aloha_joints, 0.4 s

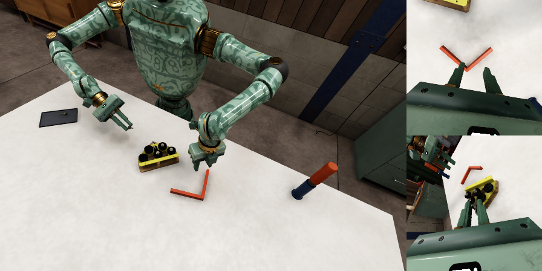R joints 80 27 -89 98 -85 28 -6, 491 93 131, 7 89 -44, 77 -33 -54, 14. L joints 125 67 -126 95 -108 89 -133, 497 435 133, 0 0 -100, -76 65 0, 43. Torso joints 252. Base. Camera 852 522 711, -63 -19 -75, -44 89 14
[2.184, 1.173, -2.206, 1.654, -1.889, 1.560, -2.328, 0.39, 1.400, 0.469, -1.561, 1.713, -1.487, 0.484, -0.101, 0.12, 0.252, 0.000, 0.000, 0.000]

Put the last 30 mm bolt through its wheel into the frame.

[2.184, 1.175, -2.205, 1.655, -1.888, 1.558, -2.328, 0.39, 1.293, 0.372, -1.508, 1.641, -1.499, 0.379, -0.405, 0.00, 0.252, 0.000, 0.000, 0.000]
